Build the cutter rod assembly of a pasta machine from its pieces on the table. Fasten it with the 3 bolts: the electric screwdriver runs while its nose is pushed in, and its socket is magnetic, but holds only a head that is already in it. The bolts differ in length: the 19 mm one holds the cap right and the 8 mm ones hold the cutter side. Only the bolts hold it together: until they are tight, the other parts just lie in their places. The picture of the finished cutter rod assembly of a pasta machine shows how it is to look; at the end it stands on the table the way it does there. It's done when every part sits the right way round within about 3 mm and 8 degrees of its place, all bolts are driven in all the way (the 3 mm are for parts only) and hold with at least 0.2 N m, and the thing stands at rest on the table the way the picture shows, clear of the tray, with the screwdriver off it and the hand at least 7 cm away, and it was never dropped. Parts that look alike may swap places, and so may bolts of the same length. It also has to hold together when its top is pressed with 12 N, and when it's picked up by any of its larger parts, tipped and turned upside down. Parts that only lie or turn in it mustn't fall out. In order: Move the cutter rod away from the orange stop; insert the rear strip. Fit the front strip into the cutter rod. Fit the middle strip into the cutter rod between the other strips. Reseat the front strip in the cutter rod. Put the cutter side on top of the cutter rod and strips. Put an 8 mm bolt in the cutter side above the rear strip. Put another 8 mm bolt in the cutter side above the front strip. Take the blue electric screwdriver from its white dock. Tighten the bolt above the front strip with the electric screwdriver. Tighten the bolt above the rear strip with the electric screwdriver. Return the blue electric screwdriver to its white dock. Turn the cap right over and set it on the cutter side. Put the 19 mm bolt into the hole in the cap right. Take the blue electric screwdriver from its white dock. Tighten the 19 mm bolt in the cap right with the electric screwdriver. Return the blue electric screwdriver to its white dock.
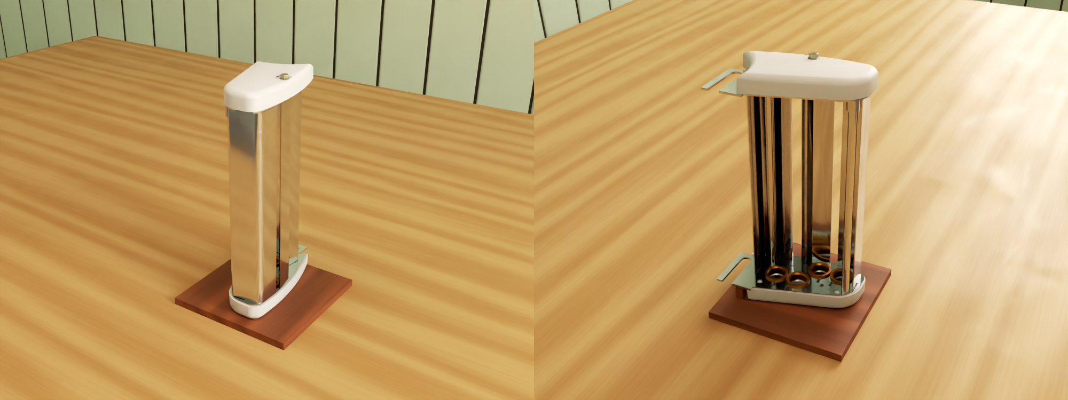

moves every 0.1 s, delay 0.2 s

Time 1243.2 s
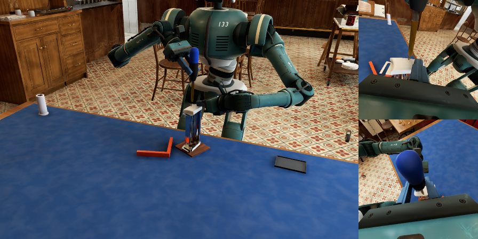C527 R515588523557565450435499424034e431592588 L518621526438534571575499566000e618608525

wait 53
R499501500
R497503501
R496504501
R497503501
R499502500
R500502500
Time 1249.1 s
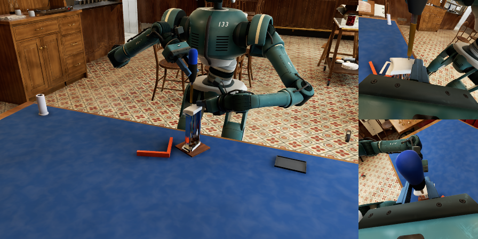C527 R514590524557565450435499424034e430593589 L518621526438534571575499566000e618608525

hold
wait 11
R500500499
R501501499
hold
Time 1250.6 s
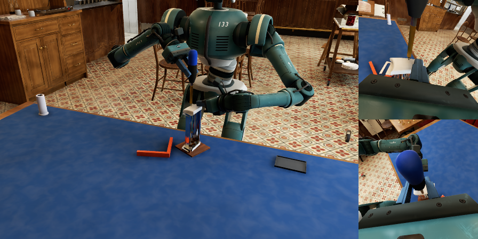C527 R514591524557565450435499424034e430593589 L518621526438534571575499566000e618608525

R500501500
hold
R499501500
R500501500
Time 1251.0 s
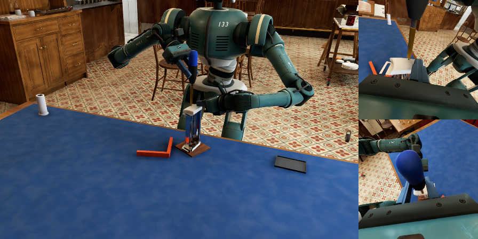C527 R514591523557565450435499424034e430594589 L518621526438534571575499566000e618608525

R500501500
R500501500
hold
R500502500
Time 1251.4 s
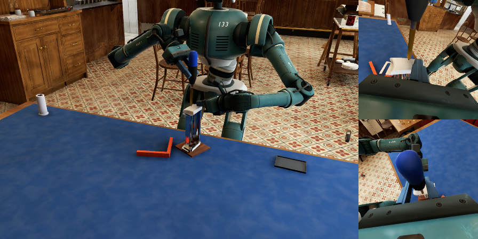C527 R514592524557565450435499424034e430594590 L518621526438534571575499566000e618608525

hold
R499503500
hold
hold
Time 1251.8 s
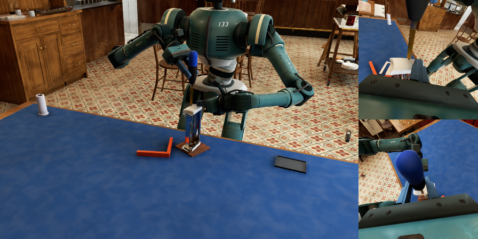C527 R514592524558565450435499424034e430594590 L518621527438534571575499566000e618608525

R499502499
hold
R500501498500500500500
hold
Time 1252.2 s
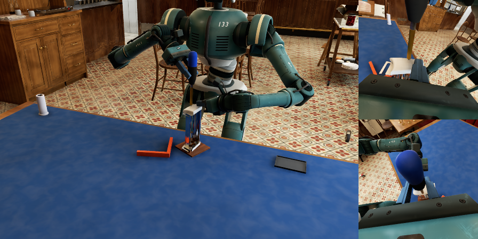C527 R514592524558565450435499424034e430594590 L518621527438534571575499566000e618608525

hold
R501501499
hold
R502501500
hold
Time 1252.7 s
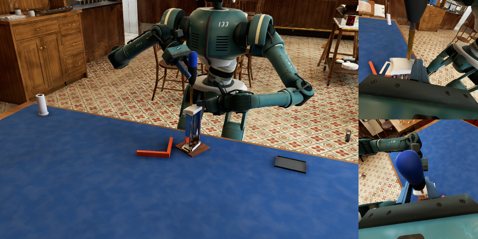C527 R514592524558565450435499424034e430594590 L518621527438534571575499566000e618608525

R501501500
R500501500
R499501500
R499501500
